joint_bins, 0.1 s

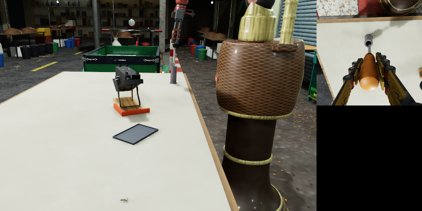R joints 50 21 12 111 13 30 -62, 405 -396 280, 15 0 -99, -2 100 -1, 34. Torso joints 325. Base. Camera 455 1289 400, 3 -95 -31, -100 -3 1

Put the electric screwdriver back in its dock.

128 128 128 128 128 128 128 35 128 128 128 128
